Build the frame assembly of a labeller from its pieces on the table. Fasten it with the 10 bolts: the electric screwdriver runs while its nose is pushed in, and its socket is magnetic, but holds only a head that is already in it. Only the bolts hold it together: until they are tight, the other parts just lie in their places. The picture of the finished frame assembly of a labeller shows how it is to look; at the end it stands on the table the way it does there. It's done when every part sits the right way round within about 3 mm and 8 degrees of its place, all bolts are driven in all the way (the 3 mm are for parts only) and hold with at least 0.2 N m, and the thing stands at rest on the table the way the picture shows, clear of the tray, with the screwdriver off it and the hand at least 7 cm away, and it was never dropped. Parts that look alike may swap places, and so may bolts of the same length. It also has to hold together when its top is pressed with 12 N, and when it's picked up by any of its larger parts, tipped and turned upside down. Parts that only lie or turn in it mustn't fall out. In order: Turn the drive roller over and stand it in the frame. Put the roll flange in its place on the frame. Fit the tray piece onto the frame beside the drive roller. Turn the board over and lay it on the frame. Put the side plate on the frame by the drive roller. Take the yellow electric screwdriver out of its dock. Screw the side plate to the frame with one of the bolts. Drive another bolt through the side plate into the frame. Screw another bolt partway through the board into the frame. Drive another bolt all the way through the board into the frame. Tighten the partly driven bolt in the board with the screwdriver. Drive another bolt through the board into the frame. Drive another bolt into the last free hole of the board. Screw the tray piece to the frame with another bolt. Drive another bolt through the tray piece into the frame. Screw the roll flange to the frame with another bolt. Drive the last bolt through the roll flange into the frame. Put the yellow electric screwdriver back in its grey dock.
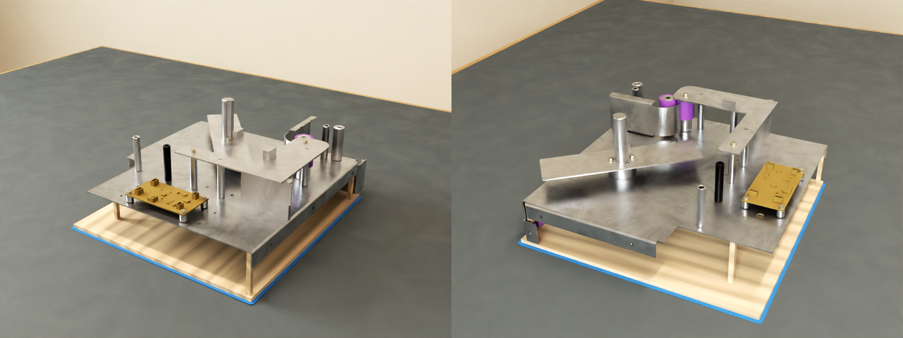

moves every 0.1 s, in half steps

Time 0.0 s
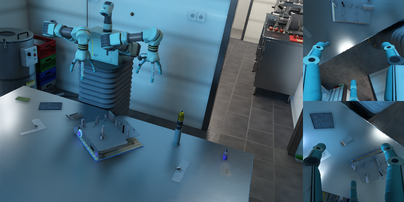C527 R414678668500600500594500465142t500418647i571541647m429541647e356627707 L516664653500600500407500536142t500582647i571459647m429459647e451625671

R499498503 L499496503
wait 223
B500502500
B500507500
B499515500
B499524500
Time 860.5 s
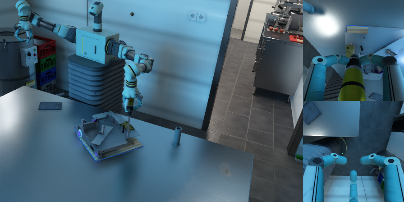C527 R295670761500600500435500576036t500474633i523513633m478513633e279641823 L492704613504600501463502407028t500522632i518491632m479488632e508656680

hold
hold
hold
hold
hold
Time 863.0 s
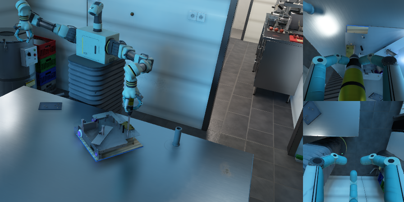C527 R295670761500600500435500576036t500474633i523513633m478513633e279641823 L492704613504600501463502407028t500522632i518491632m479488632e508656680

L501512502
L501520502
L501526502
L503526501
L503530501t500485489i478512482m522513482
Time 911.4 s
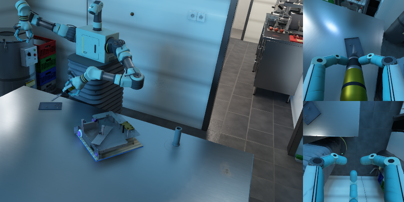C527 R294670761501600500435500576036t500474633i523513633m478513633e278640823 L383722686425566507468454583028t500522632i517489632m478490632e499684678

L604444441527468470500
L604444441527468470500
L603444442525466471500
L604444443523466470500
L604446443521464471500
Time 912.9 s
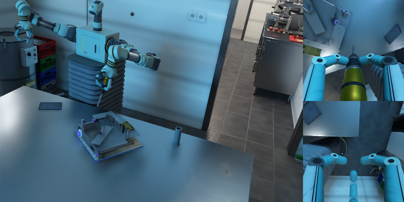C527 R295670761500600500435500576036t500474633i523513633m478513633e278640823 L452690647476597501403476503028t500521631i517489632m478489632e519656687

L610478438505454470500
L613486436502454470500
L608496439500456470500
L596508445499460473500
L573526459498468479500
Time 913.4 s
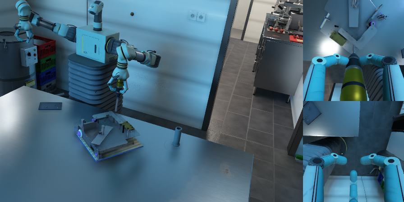C527 R295670761500600500435500576036t500474633i523513633m478513633e278640823 L475688634496600499404496472028t500521631i517489632m478489632e518651687

L547546473499480485500
L525556487
L510550497
L503532501
L501514502497500499500m524512480
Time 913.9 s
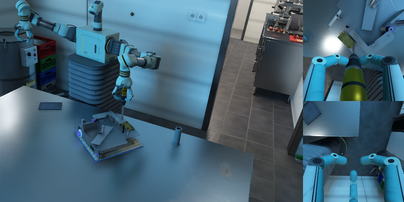C527 R295670761500600500435500576036t500474633i523513633m478513633e278640823 L481698630502600499407502463028t500521631i517489632m478489632e519655687

hold
Lt500485489
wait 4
L500494504
hold
hold
hold
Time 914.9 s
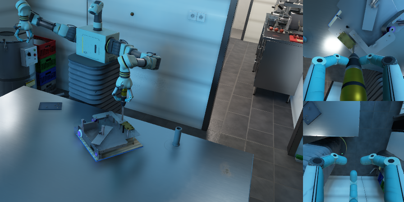C527 R295670761500600500435500576036t500474633i523513633m478513633e278640823 L481699630503600498407502463028t500521631i517489632m478490632e520655688

hold
hold
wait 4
Li479510485
hold
hold
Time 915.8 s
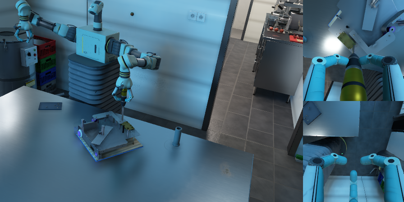C527 R295670761500600500435500576036t500474633i523513633m478513633e278640823 L481699630503600498407502463028t500521631i517489632m478490632e520655688

Lm524512480
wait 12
Lt500485490
hold
hold
hold
hold
hold
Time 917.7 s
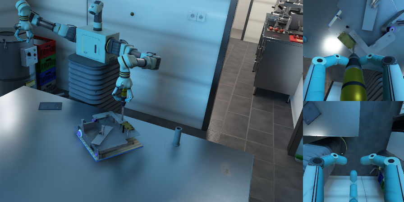C527 R295670761500600500435500576036t500474633i523513633m478513633e278640823 L481699630503600498407502463028t500521631i517489632m478490632e520655688

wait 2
L499496503
L500500500501500502500
L499502498502500504500
L498504496503500505500
L496504497
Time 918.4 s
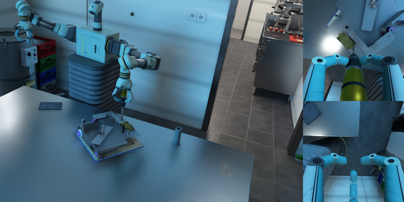C527 R295670761500600500435500576036t500474633i523513633m478513633e278640823 L481700630501600500407500463028t500521631i517489632m478490632e519656687

L497502499502500504500
hold
hold
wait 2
Lm524513480
hold
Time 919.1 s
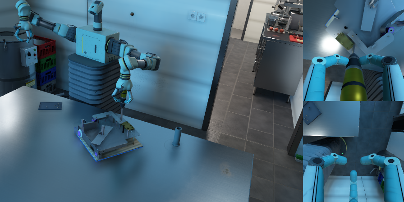C527 R295670761500600500435500576036t500474633i523513633m478513633e278640823 L480701629499600500407500463028t500521631i517489632m478490632e519656687

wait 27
L501498502
L501500502
L501504502m524513479
L500504504
L500504504
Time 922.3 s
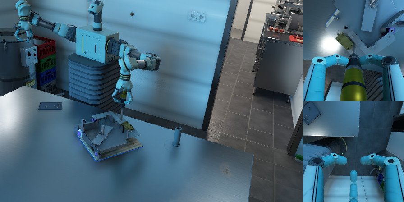C527 R295670761500600500435500576036t500474633i523513633m478513633e278640823 L480702629499600500407500463028t500521631i517489632m478490632e519656687

L500506504
L501496502
hold
hold
hold
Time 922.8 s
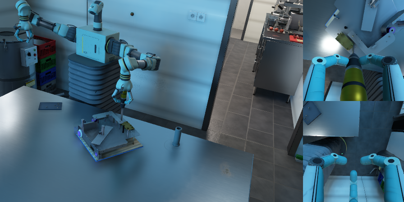C527 R295670761500600500435500576036t500474633i523513633m478513633e278640823 L481702629500600500407500463028t500521631i517489632m478490632e519657687

hold
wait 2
L499494503
hold
hold
L499498503i479510484
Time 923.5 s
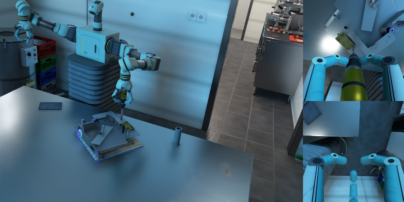C527 R295670761500600500435500576036t500474633i523513633m478513633e278640823 L481702629500600500407500463028t500521631i517489632m478490632e519656687

L499500503
L499502503
L499502503t500486490
L500502504
L500502504
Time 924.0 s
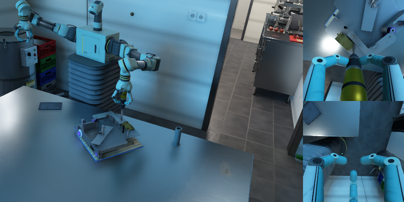C527 R295670761500600500435500576036t500474633i523513633m478513633e278640823 L480703629500600500407500463028t500522631i517489632m478490632e519657687

L500504504
L501506502
L501494502
hold
Lm524512480
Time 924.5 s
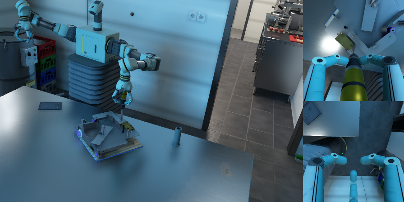C527 R295670761500600500435500576036t500474633i523513633m478513633e278640823 L481703630500600500407500463028t500522631i517489632m478490632e519657687

hold
L499496503
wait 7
Lt500486491
hold
hold
Lm524512479
hold
hold
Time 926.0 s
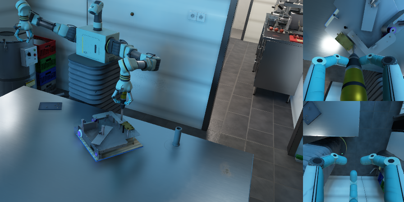C527 R295670761500600500435500576036t500474633i523513633m478513633e278640823 L480703629500600500407500463028t500522631i517489632m478490632e519657687

hold
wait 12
L499502503
L499510503
L501520502
L501526502
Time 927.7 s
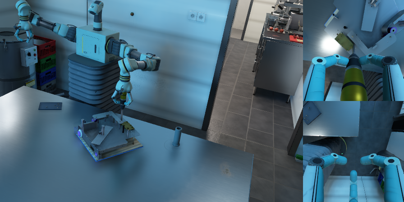C527 R295670762500600500435500576036t500474633i523513633m478513633e278640823 L480704629500600500407500463028t500521631i517489632m478490632e519657687

L501528502i480511485m524512480
L502530504m524512481
L503532501502500499500t500485491i480514483m524511484
L504532500
hold
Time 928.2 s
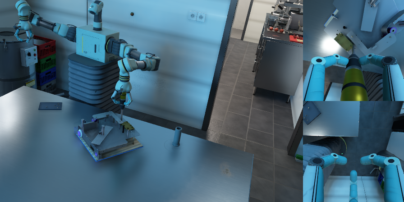C527 R294670762501600500435500576036t500474633i523513633m478513633e278640823 L480704630500600499407500463028t500521631i517488631m478489631e519658687

L506534499t500486491
hold
L507532501
hold
hold
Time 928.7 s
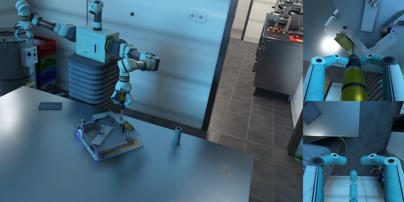C527 R294670762501600500435500576036t500474633i523513633m478513633e278640823 L480705630500600499407500463028t500521631i517488631m478489631e519658687

hold
hold
hold
L507532501
hold
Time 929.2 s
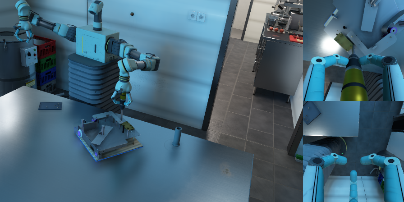C527 R294670762501600500435500576036t500474633i523513633m478513633e278640823 L480705630500600499407500463028t500521631i517488631m478489631e519658687

hold
hold
hold
hold
L507532501
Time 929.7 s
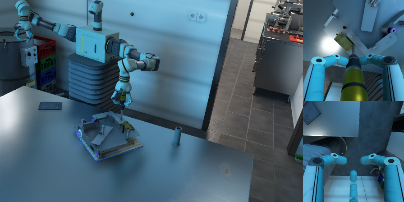C527 R294670762501600500435500576036t500474633i523513633m478513633e278640823 L480705630500600499407500463028t500521631i517489631m478489631e519658687

hold
hold
hold
L504532500
hold
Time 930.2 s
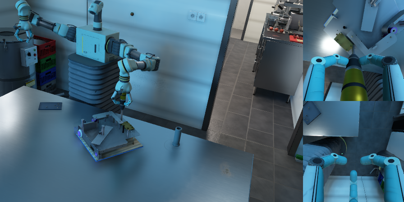C527 R294670762501600500435500576036t500474633i523513633m478513633e278640823 L480705630500600499407500463028t500521631i517489631m478489631e519658687

hold
L507532501
hold
L507534501
hold
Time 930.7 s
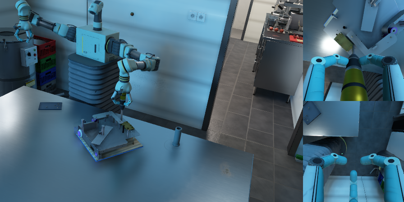C527 R294670762501600500435500576036t500474633i523513633m478513633e278640823 L480705630500600499407500463028t500521631i517488631m478489631e519658687

L507532501
hold
hold
hold
hold
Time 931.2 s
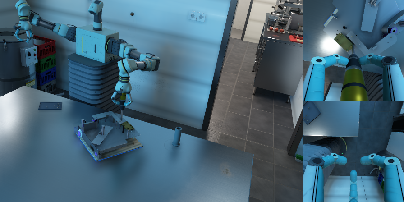C527 R294670762501600500435500576036t500474633i523513633m478513633e278640823 L480705630500600499407500463028t500521631i517489631m478489631e519658687

L507532501
hold
hold
Lm524510484
hold
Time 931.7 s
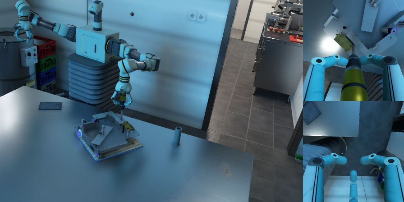C527 R294670762501600500435500576036t500474633i523513633m478513633e278640823 L480705630500600499407499462029t500521631i516487631m477490631e519658687

Le500520500
hold
hold
hold
hold
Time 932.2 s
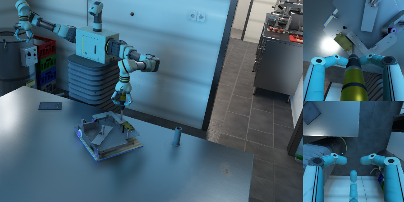C527 R294670762501600500435500576036t500474633i523513633m478513633e279641822 L480705630500600499407499463029t500521631i517487631m477490631e519660687

hold
hold
hold
hold
hold
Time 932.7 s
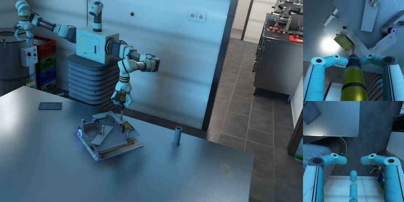C527 R294670762501600500435500576036t500474633i523513633m478513633e279641822 L480705630500600499407499463029t500521631i517487631m477490631e519659687

hold
hold
hold
hold
hold
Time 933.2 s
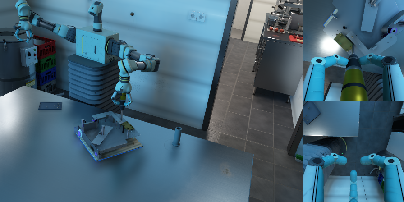C527 R294670762501600500435500576036t500474633i523513633m478513633e279641822 L480705630500600499407499463029t500521631i517487631m477490631e519659687

hold
hold
hold
hold
hold
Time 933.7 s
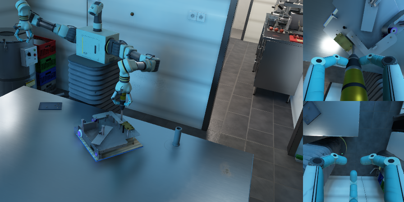C527 R294670762501600500435500576036t500474633i523513633m478513633e279641822 L480705630500600499407499463029t500521631i517487631m477490631e519659687

hold
hold
hold
hold
hold
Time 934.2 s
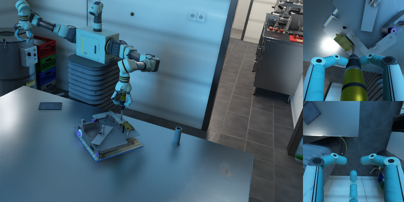C527 R294670762501600500435500576036t500474633i523513633m478513633e279641822 L480705630500600499407499463029t500521631i517487631m477490631e519659687

hold
hold
hold
hold
hold
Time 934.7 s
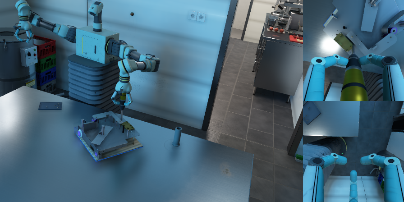C527 R294670762501600500435500576036t500474633i523513633m478513633e279641822 L480705630500600499407499463029t500521631i517488631m477490631e519659687

hold
hold
hold
hold
hold
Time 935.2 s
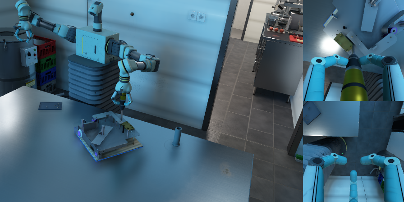C527 R294670762501600500435500576036t500474633i523513633m478513633e279641822 L480705630500600499407499463029t500521631i517488631m477490631e519659687

hold
hold
hold
hold
hold
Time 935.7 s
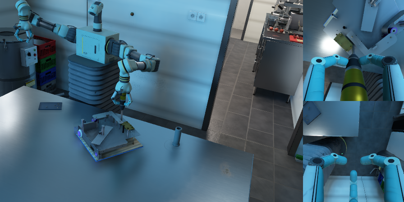C527 R294670762501600500435500576036t500474633i523513633m478513633e279641822 L480705630500600499407499463029t500521631i517488631m477490631e519659687

hold
hold
hold
hold
hold
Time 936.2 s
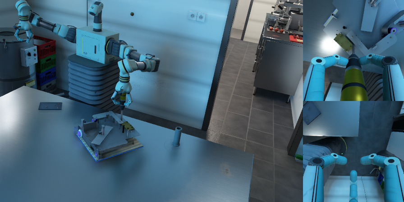C527 R294670762501600500435500576036t500474633i523513633m478513633e279641822 L480705630500600499407499463029t500521631i517488631m477490631e519659687

hold
hold
hold
hold
hold
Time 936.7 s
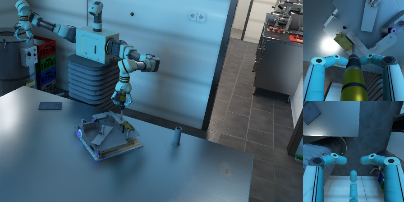C527 R294670762501600500435500576036t500474633i523513633m478513633e279641822 L480705630500600499407499463029t500521631i517488631m477490631e519659687

hold
hold
hold
hold
hold
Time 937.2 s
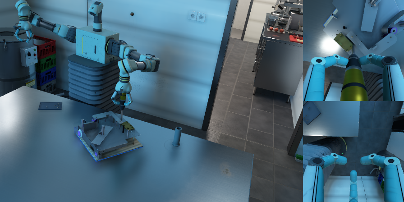C527 R294670762501600500435500576036t500474633i523513633m478513633e279641822 L480705630500600499407499463029t500521631i517488631m477490631e519659687

hold
hold
hold
hold
hold
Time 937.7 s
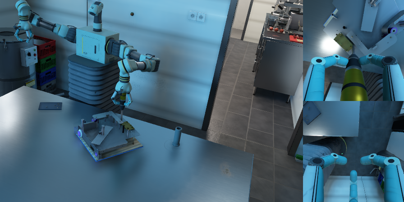C527 R294670762501600500435500576036t500474633i523513633m478513633e279641822 L480705630500600499407499463029t500521631i517488631m477490631e519659687

hold
hold
hold
hold
hold
